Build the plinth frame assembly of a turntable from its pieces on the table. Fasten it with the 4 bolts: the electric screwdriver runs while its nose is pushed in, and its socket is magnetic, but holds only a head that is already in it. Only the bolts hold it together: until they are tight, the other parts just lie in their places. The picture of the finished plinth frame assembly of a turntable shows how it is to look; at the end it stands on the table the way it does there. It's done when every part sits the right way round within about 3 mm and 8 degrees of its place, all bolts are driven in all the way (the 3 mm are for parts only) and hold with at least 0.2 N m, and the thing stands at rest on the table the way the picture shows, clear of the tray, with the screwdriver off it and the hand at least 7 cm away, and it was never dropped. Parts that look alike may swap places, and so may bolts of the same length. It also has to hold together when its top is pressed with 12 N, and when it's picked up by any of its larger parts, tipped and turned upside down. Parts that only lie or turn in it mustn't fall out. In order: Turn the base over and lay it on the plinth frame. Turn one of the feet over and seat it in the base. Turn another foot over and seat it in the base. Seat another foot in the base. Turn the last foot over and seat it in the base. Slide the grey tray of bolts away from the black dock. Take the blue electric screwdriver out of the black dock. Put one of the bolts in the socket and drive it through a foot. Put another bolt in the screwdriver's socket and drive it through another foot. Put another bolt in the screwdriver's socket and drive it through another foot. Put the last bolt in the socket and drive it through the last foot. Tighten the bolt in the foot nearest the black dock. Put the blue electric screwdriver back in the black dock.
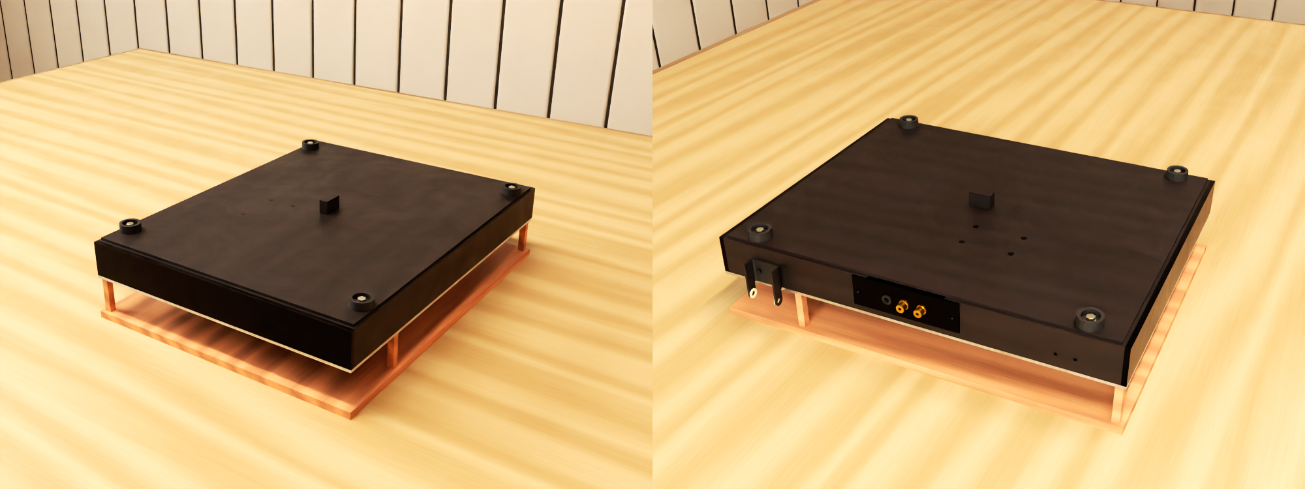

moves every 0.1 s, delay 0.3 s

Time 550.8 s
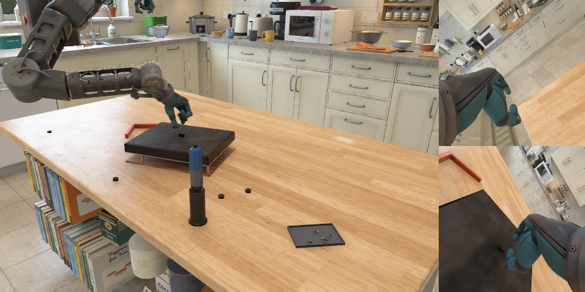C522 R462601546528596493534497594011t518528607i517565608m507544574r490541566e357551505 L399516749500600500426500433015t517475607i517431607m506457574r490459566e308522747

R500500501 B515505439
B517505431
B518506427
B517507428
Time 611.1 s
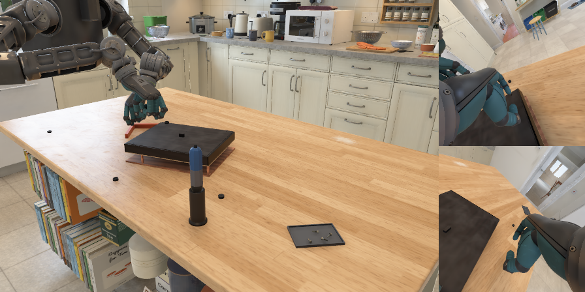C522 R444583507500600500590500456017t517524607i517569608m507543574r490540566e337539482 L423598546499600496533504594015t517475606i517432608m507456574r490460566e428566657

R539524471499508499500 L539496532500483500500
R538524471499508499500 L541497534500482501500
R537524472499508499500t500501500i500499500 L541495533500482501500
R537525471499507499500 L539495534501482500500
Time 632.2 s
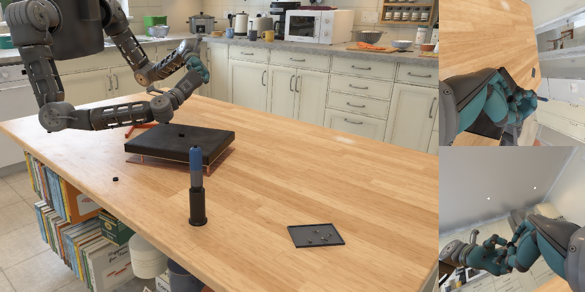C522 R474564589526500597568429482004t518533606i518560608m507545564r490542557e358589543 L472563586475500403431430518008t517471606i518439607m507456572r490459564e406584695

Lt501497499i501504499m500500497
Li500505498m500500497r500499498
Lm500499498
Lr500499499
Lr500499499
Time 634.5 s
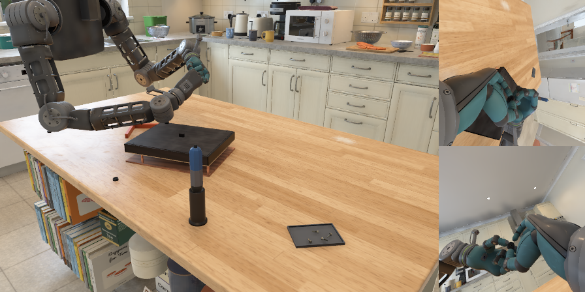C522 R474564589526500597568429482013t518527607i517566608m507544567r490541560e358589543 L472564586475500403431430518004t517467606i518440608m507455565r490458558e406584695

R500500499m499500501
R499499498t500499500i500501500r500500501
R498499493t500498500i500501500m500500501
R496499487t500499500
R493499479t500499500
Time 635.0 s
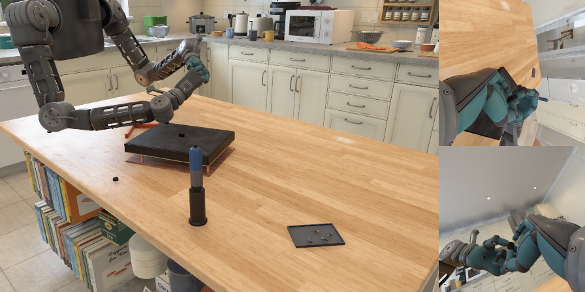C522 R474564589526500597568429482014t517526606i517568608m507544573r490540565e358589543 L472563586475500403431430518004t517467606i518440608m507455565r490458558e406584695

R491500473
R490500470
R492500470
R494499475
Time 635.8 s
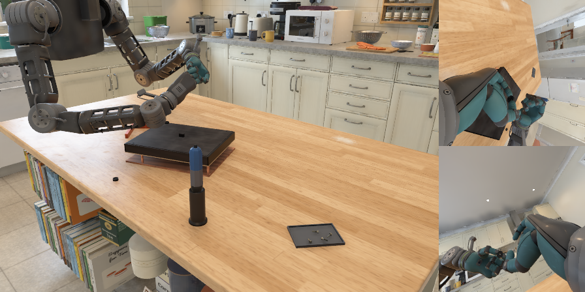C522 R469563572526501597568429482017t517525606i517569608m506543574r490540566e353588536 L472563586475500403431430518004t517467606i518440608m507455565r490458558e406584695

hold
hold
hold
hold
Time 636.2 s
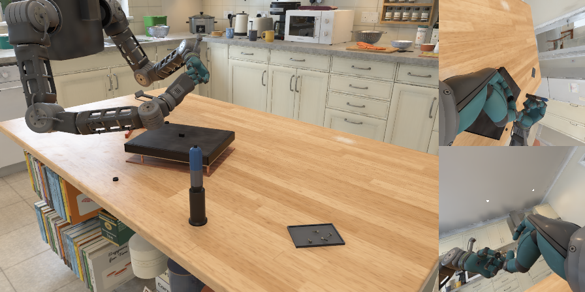C522 R468563570526500597569429482017t517525606i517569608m506543574r490540566e352588534 L472563586475500403431430518004t517467606i518440608m507455565r490458558e406584695

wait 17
Lt499499499
hold
hold
hold
hold
hold
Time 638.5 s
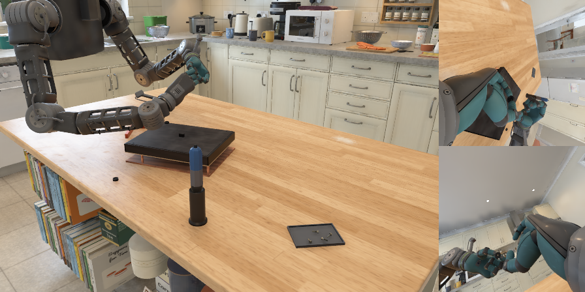C522 R468563570526500597569429482017t517525606i517569608m506543574r490540566e352588534 L472563586475500403431430518005t517468606i518440608m507455565r490458558e406584695

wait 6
Lt500498499
hold
hold
hold
hold
Lt500497499i501505498
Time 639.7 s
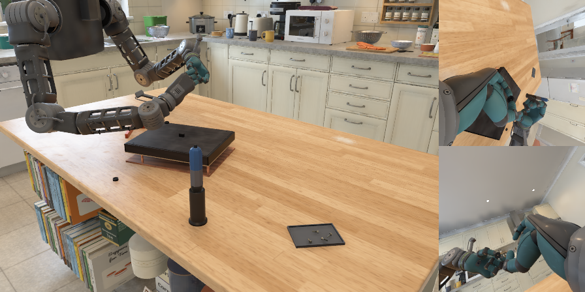C522 R468563570526500597569429482017t517525606i517569608m506543574r490540566e352588534 L472563586475500403431430518005t517468606i518440608m507455565r490458558e406584695

Lt500497498
hold
hold
hold
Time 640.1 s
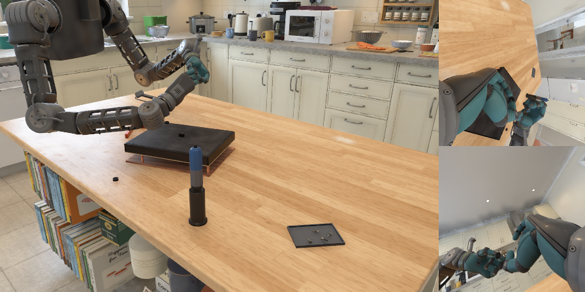C522 R468563570526500597569429482017t517525606i517569608m506543574r490540566e352588534 L472563586475500403431430518004t517468607i518441607m507455565r490458558e406584695

hold
R499501498499499500500 L501501500501501499500
R496503495497499500500 L502502499502502498500
R492507489493499500500 L504503497503503496500
R487511482489498500500 L505505495505505493500
R483514474485497501500 L508507493507507490500
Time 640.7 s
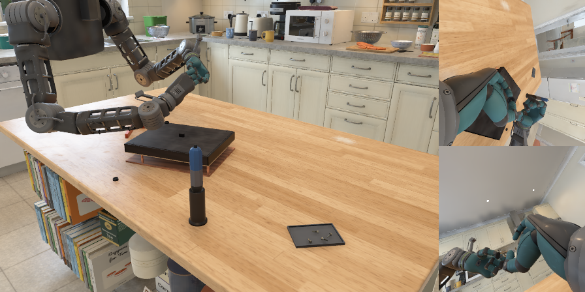C522 R468563570526501597569429482017t517525606i517569608m506543574r490540566e352588534 L472564586474500403431430518004t517468607i519442607m507455565r490458558e406583695

R481515469483496501500 L510508491509509488500
R480516467481496501500 L512509490510510487500t501496497
R479519468480496501500e485481466 L512511490510510487500
R478520468480496501500 L512511490510509487500
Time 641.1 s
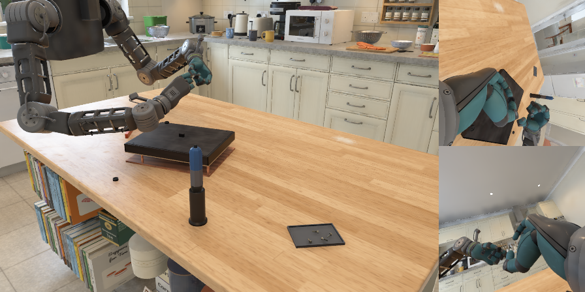C522 R463568563523515596569428494017t517525606i517569608m506543574r490540566e349585526 L474566585468509406426435518004t517468607i519442607m507455565r490458558e410581694

R478520467480496501500 L511510489510509487500i500504499
R478519467480496501500 L511509489510510487500
R478519469480496501500 L511509489510510487500
R477519470481495501500t500501500 L510510489510510486500
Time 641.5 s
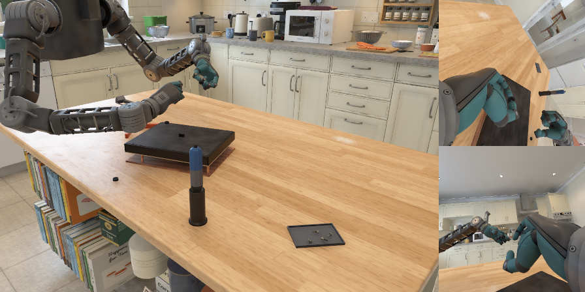C522 R454577550518540590570431517017t517525606i517569608m506543574r490540566e343578513 L478571581459529413418447521004t517468607i519442607m507455565r490458558e419576691

R477520471481495501500e485479478 L508510489510509486500
R478519471480496501500 L508510490510509487500
R479518471480496501500 L509510489510510487500
R479518471480496501500 L511510489510510487500
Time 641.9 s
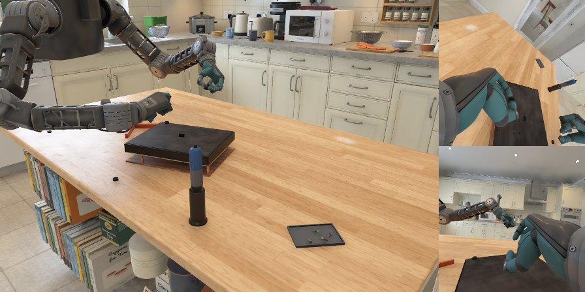C522 R446584538513561578569438537017t517525606i517569608m506543574r490540566e337571503 L482575577455546423413458526004t517468607i518442608m507455565r490458558e426571687

R479521471480496501500 L511511489510510486500
R478523472480496501500 L509510489509509486500
R477522471480496501500 L509510489509509487500
R478521471480496501500 L509509489510509487500
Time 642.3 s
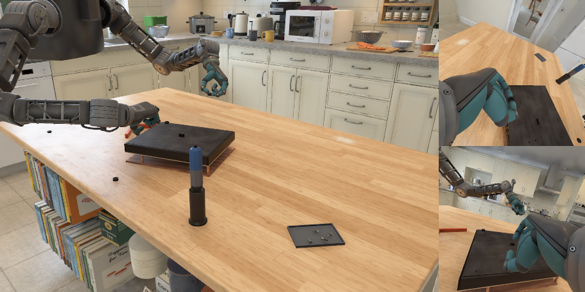C522 R437593525508580559567452556016t517525606i517569608m506543574r490540566e331562496 L486580573456564437410470533004t517467607i518442608m507455565r490458558e432566681

R479522470480496501500e486478490 L510510489510510487500
R479523471482496501500 L510510490510510486500
R479525474483496501500 L509510489510510486500
R483525479486497500500 L508511489510509487500i501504499
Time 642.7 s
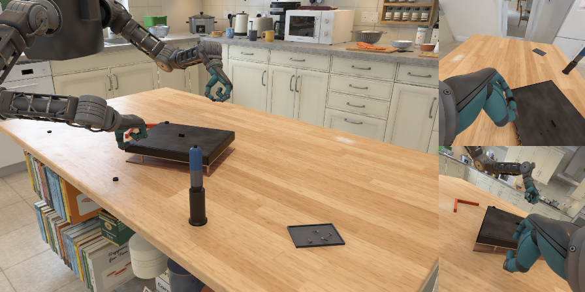C522 R427604511504595531564473572016t517525606i517569608m506543574r490540566e325555491 L490585569463581455411484543004t517467607i518442608m507455565r490458558e436561675

R489523485490498500500 L507511489510509487500
R494519492494499500500 L508511490510510487500
R498514498 L508510490509510486500
R500508500 L508512491509509487500
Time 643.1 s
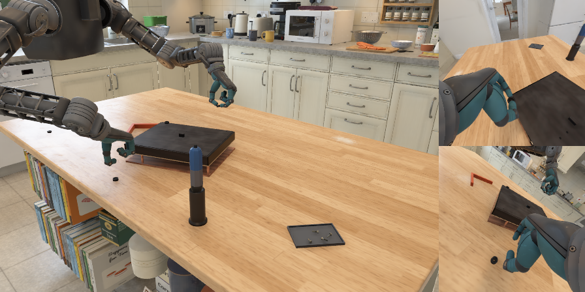C522 R419614499503600508560492580016t517525606i517569608m506543574r490540566e320549489 L495590565474592472416493554004t517467607i518442608m507455565r490458558e439557669

L507513491509509487500
L507514491508508489500
L506514493506506491500
L504512495504504494500
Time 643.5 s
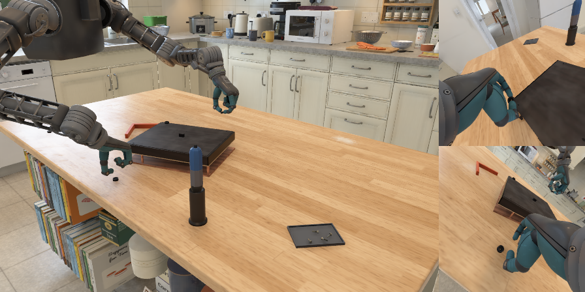C522 R417620497503600503559496581016t517525606i517569608m506543574r490540566e320550490 L498595562489599487424500564004t517467607i519441608m507455565r490458558e440553663

L502510498502502497500
R500500500 L501506499501501499500
L500504500
hold
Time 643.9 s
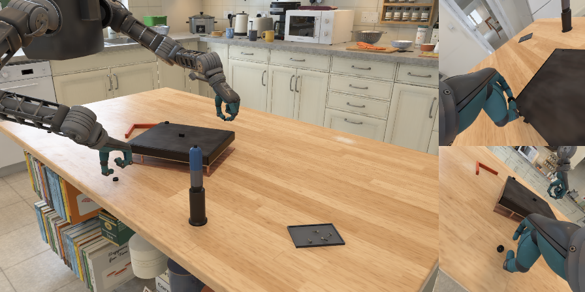C522 R417620497503600503559496581016t517525606i517569608m506543574r490540566e320550490 L501601559501600497430503571004t517467607i519441608m507455565r490458558e439552657

hold
hold
hold
hold
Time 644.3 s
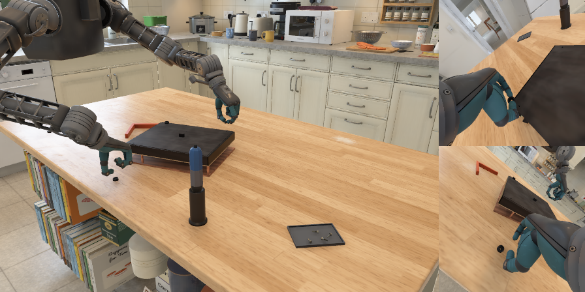C522 R417620497503600503559496581016t517525606i517569608m506543574r490540566e320550490 L501602559502600498431503572004t517467607i519441608m507455565r490458558e439552657

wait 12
Lt500496497
hold
hold
hold
hold
L500502500
L500506500
L499511501
L499514501
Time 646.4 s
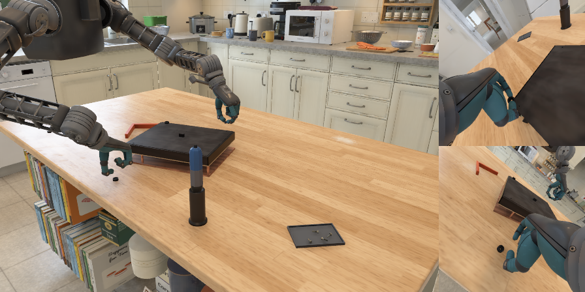C522 R417620497503600503559496581016t517525606i517569608m506543574r490540566e320550490 L501602559502600498431503572004t517467607i519441608m507455565r490458558e439552657

L500515501
L500513500
L500508499
L499505500
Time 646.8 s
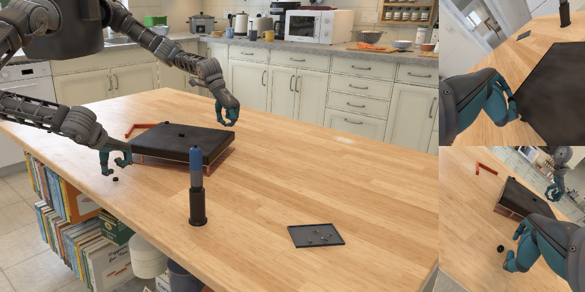C522 R417620497503600503559496581016t517525606i517569608m506543574r490540566e320550490 L501605559502600498431503572004t517467607i519441608m507455565r490458558e438553656

hold
hold
Li500504499
hold
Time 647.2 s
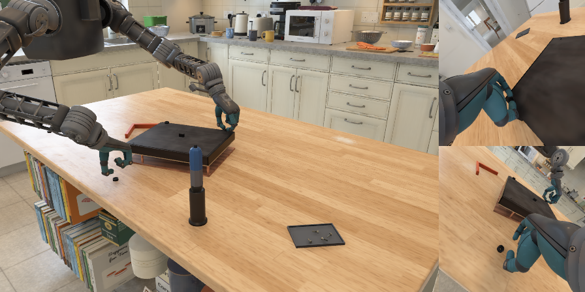C522 R417620497503600503559496581016t517525606i517569608m506543574r490540566e320550490 L501610559502600498431503572003t517467607i519441608m507455565r490458558e437554655

hold
Lt501497497
Li501504498
hold
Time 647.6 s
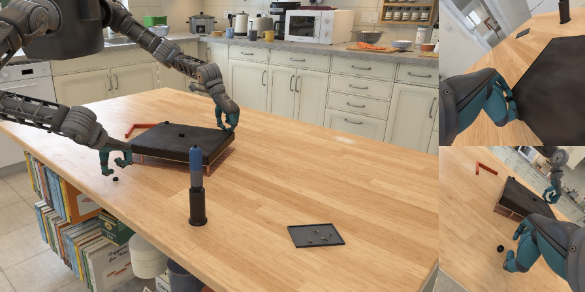C522 R417620497503600503559496581016t517525606i517569608m506543574r490540566e320550490 L501610559502600498431503572003t517467607i518441608m507455565r490458558e437554656

L500501500
hold
L500502500
L500500500
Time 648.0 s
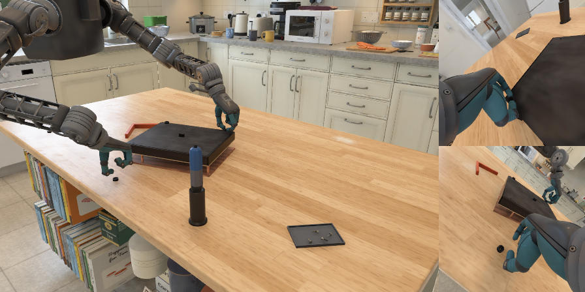C522 R417620497503600503559496581016t517525606i517569608m506543574r490540566e320550490 L501610559502600498431503572003t517467606i518441608m507455565r490458558e437554656

hold
hold
hold
hold
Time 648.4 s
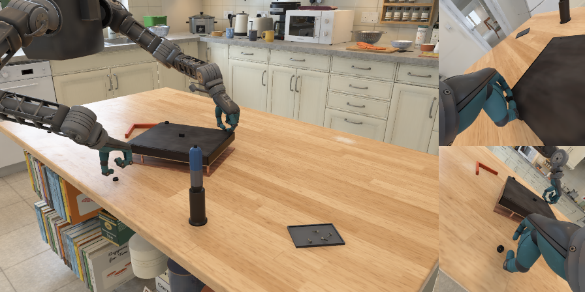C522 R417620497503600503559496581016t517525606i517569608m506543574r490540566e320550490 L501610559502600498431503572003t518467606i518440608m507455565r490458558e437554656

hold
hold
Lt500498498
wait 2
Lt500499499
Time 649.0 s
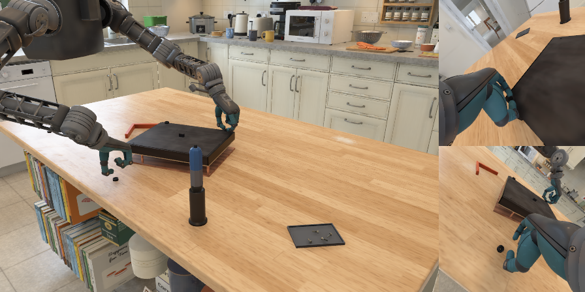C522 R417620497503600503559496581016t517525606i517569608m506543574r490540566e320550490 L501610559502600498431503572003t518467606i518440608m507455565r490458558e437554656

Li500503499m500501501r500501501
Lm500501502r500501502
Lt499500499m500501503r500501503
Lm500500503
Lt500500499r500500502
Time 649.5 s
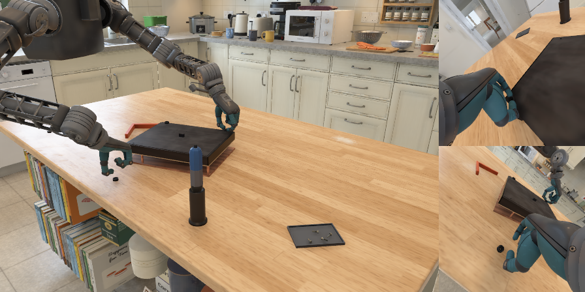C522 R417620497503600503559496581016t517525606i517569608m506543574r490540566e320550490 L501610559502600498431503572004t518467606i518441608m507456565r490458558e437554656

Lm500500502
Lr500500502
hold
Li500502499m500500501
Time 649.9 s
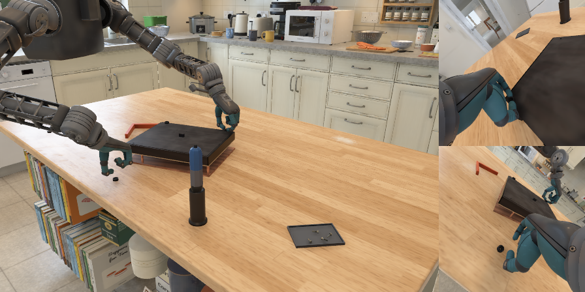C522 R417620497503600503559496581016t517525606i517569608m506543574r490540566e320550490 L501610559502600498431503572004t517468606i518441608m507456569r490459561e437554655

Li500501500
Lt500501500i500499500m500500499r500500499
Lt500503501i500497500m500500499
Lt500505501i500495500
Li499493499m500500502r500500501
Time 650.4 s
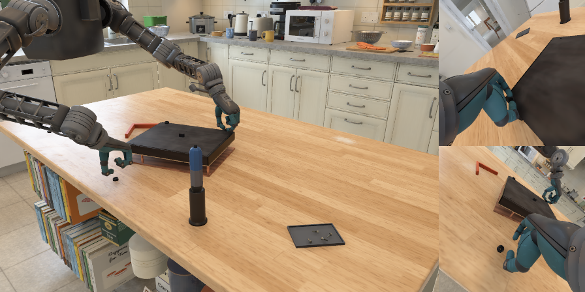C522 R417620497503600503559496581016t517525606i517569608m506543574r490540566e320550490 L501610559502600498431503572004t518468606i518441608m507457570r490459563e437554655

Lt500502499m500500503r500501503
Lm500500504r500501503
Li500499500r500501503
L500499500
